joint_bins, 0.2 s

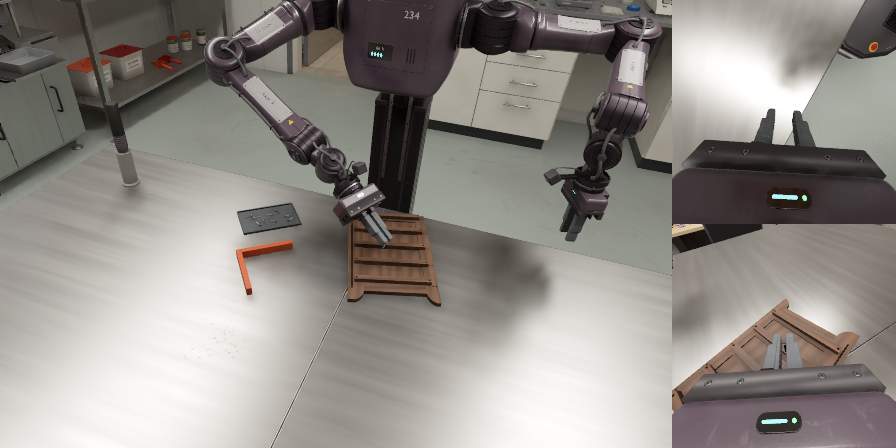R joints 71 32 -111 100 2 -13 -106, 493 103 834, 39 77 -50, 88 -47 -2, 6. L joints 80 98 -94 108 -75 -3 -153, 328 492 849, 1 0 -100, -95 -31 -1, 24. Torso joints 700. Base. Camera 1314 248 1490, -76 -24 -60, -33 94 4

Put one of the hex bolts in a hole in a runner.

115 116 128 115 152 133 114 1 128 128 128 128 128 128 128 56 128 128 128 128
